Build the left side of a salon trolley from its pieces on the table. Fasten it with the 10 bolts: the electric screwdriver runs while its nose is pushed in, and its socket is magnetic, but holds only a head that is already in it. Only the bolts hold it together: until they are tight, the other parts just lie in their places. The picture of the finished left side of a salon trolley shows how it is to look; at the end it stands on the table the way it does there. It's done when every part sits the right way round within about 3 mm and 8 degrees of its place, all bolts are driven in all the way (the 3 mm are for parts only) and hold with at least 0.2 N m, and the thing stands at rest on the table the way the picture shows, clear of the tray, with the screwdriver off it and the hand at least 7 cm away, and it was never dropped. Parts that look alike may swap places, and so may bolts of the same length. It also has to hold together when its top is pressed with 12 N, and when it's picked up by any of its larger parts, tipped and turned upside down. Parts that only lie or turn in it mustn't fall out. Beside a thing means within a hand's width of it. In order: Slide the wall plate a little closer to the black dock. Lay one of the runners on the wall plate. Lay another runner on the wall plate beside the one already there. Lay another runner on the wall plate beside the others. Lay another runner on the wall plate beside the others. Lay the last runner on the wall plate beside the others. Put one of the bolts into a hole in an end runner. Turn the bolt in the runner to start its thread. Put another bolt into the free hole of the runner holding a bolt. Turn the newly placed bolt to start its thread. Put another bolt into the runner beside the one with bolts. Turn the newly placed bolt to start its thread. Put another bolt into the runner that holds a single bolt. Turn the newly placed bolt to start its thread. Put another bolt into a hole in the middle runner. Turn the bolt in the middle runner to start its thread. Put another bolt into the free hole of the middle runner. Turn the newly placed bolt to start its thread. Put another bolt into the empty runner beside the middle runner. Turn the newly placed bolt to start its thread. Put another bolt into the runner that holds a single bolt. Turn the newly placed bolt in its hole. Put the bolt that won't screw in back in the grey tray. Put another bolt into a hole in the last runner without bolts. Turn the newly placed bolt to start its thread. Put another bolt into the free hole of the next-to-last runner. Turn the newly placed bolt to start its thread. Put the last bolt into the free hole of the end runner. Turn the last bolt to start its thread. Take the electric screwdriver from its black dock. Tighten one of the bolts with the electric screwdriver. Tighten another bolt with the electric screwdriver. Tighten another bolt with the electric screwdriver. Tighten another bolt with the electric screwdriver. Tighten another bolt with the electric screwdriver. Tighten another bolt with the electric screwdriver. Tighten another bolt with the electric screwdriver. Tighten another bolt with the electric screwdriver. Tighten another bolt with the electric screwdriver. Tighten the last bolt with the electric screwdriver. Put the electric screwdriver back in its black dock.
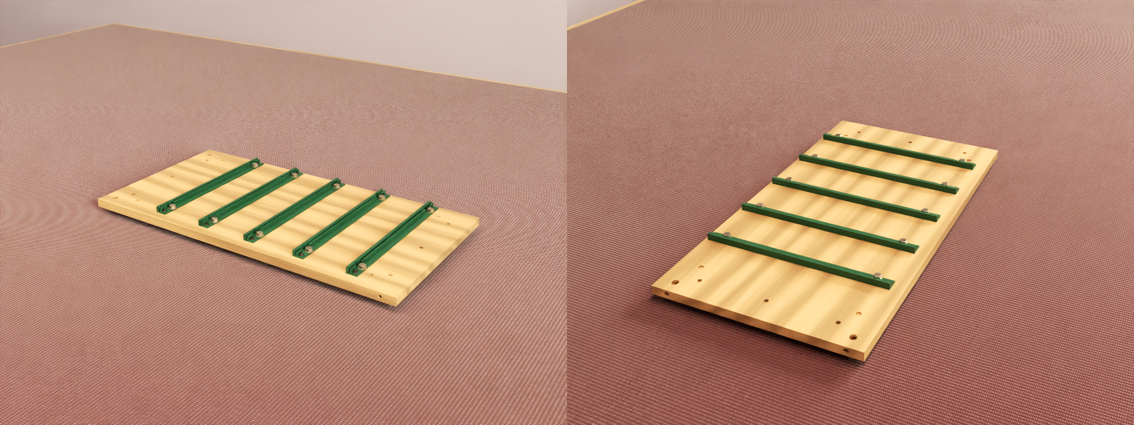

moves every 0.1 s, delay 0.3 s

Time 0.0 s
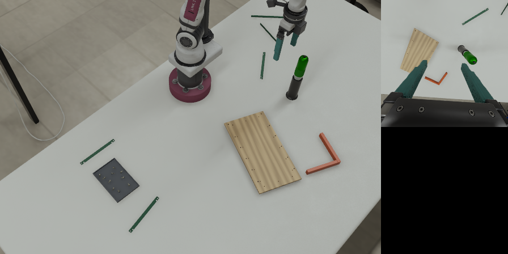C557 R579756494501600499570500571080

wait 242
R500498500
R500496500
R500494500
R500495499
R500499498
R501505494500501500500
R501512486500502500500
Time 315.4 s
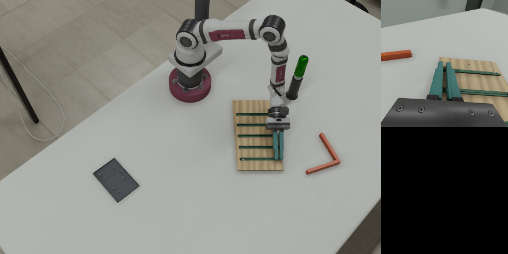C557 R581829432501543410400500499006

R501501501
hold
R500501501
R499501500
R500501499
hold
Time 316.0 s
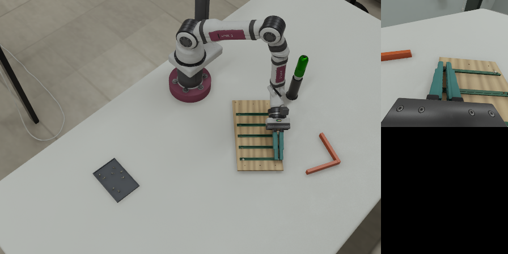C557 R581830432501543410400500499006

R501501499
R501501500
R500501500
hold
hold
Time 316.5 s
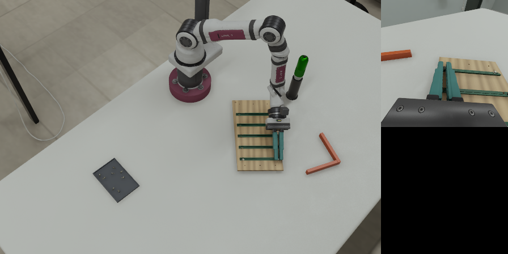C557 R581830432501543410400499499006

hold
hold
hold
hold
hold
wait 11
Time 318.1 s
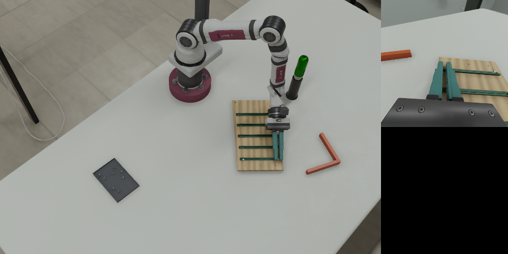C557 R581830432501543410400500499006

hold
hold
hold
hold
R500501500500500500514
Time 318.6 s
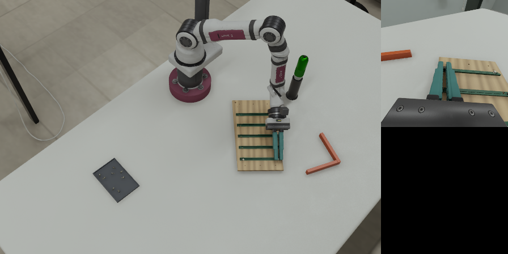C557 R581830432501543410400500499006

R500501500500500500507
hold
hold
hold
hold
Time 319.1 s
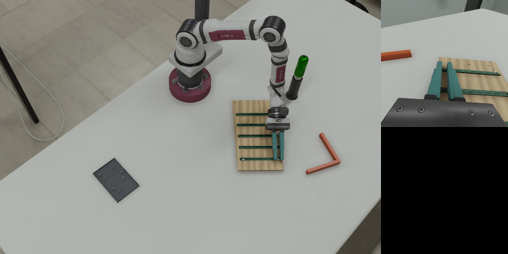C557 R581830432501543410400500499020

R500500500
R500499500
R500497500
R500494500
R500493500
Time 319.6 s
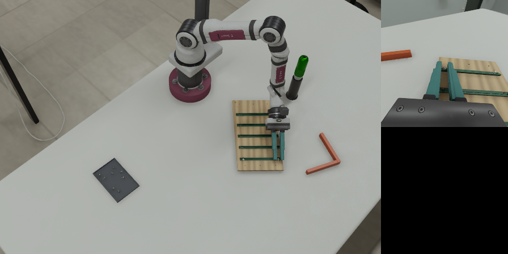C557 R582830432501543410400500499013

R501495499502499500500
R504497496504499500500
R508499492509498500500
R512501488514496501500
R516501483519495502500
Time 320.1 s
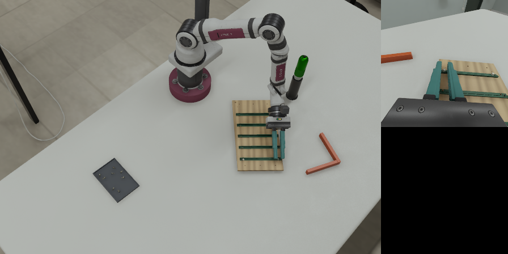C557 R582827432502545411400500498013

R518500480523495502500
R520499479526494503500
R517499486526493503487
R506498501525492502500
R494498514525492503500
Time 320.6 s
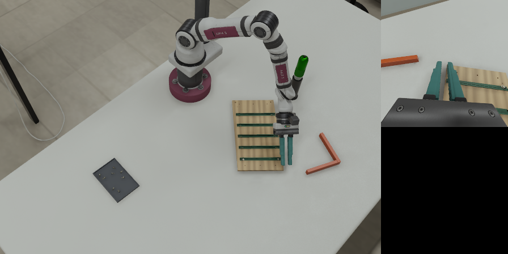C557 R588828425505567426400499492013

R485499521526493504500
R481501524526493505500
R480502525525493506500
R482502523523494506500
R485502519519496505500
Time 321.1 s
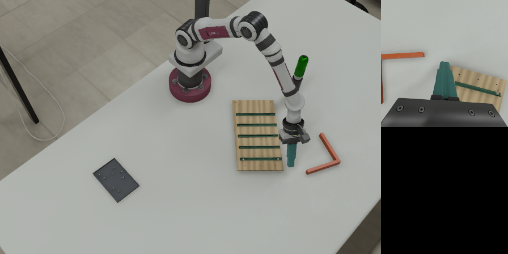C557 R588827426507594466402500478000

R489501514514497504500
R493501508509498503500
R497501505
hold
R499500501
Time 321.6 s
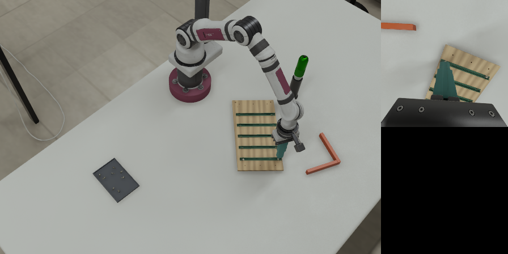C557 R581827435501600497405501470000

hold
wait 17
R500501499
R500504499
R501505497
R501505495
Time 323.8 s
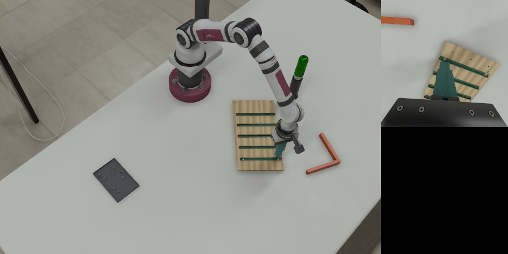C557 R581827436500600499405500470000

R501505495
R501504497
R501503498
R500503499
R500502500
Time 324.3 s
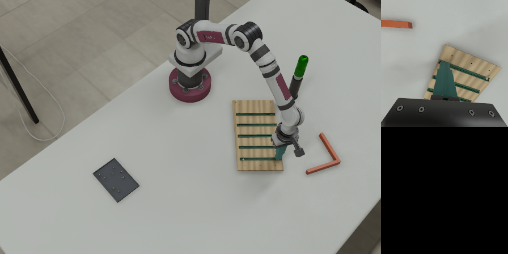C557 R581830434500600500405500470000

hold
hold
R501501500
R501501500500507500500
R501501500500519500500
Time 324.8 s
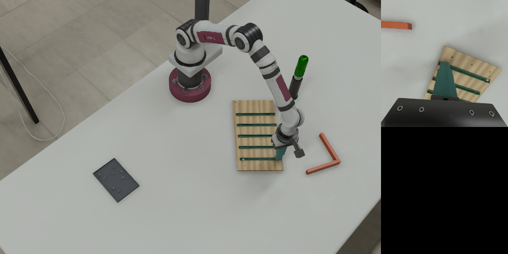C557 R581830433500600499405500470000

R501501500500534500500
R501501500501547500500
R500501500501555500500
R500501500500557500500
R500502500500558500500
